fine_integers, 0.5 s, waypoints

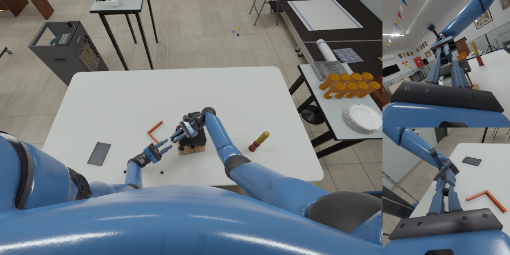R 412 126 217, -49 76 -43, 82 56 5, 15. L 388 158 199, 49 -80 35, -56 -59 -58, 30. Base. Camera 94 6 977, 46 4 -89, 9 -100 0
41165,12604,21712,-9403,-18579,-6588,1534,38781,15810,19945,10940,-12269,23223,2970,0,0,0

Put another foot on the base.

45396,11762,22180,-10898,-23421,-3665,0,35934,16545,16426,10017,-18150,19976,3470,-7,9,2
